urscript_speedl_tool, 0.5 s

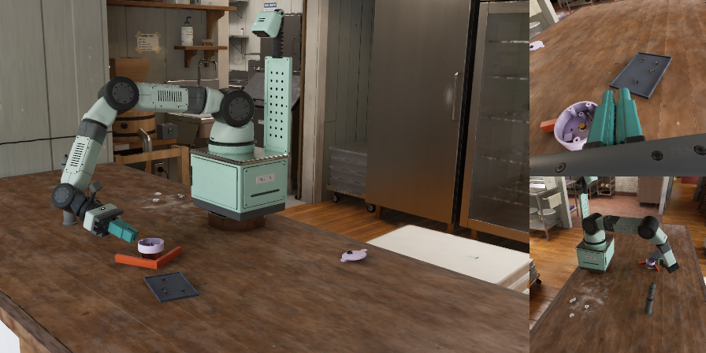R -341 506 1476, 84 31 -44, -47 1 -89, 6. Camera 597, 0 23 97, 100 -1 0

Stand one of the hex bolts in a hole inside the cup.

speedl(in_tool([0.014, -0.047, 0.017, 0.00, 0.00, 0.00]), a=5)
rq_move(244)
